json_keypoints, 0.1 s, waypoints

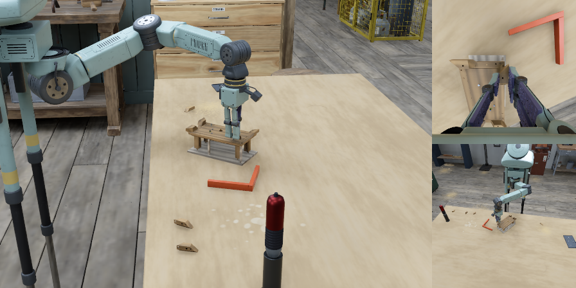R 787 -103 109, 0 0 -100, -57 -82 0, 17. Base. Camera 621 -1646 760, 6 91 -41, 100 -7 0
{"arm": {"points": [786.6, -102.4, 229.4, 797.0, -87.6, 109.3, 776.2, -117.7, 109.4]}, "base": [0.0, 0.0, 0.000]}

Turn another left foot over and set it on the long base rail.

{"arm": {"points": [789.9, -103.8, 221.4, 795.6, -95.9, 101.3, 784.3, -112.3, 101.4]}, "base": [0.6, 0.7, 0.000]}
